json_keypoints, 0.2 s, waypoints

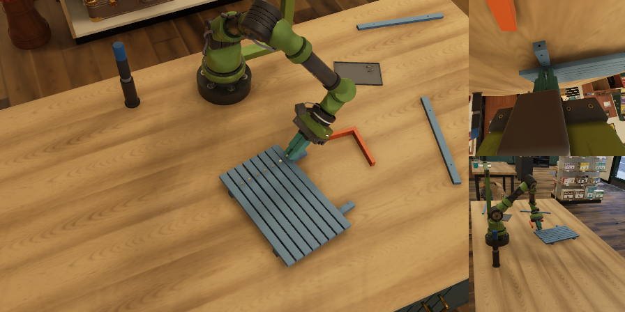R 343 61 41, 13 -66 -74, 98 19 0, 6. Camera 1026 -385 1171, -53 22 -82, 38 92 -1
{"arm": {"points": [327.4, 140.0, 130.2, 330.1, 58.8, 40.9, 355.9, 63.9, 40.9]}}

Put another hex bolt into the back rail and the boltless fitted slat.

{"arm": {"points": [327.5, 140.4, 129.2, 330.1, 59.2, 39.9, 356.2, 64.4, 39.9]}}
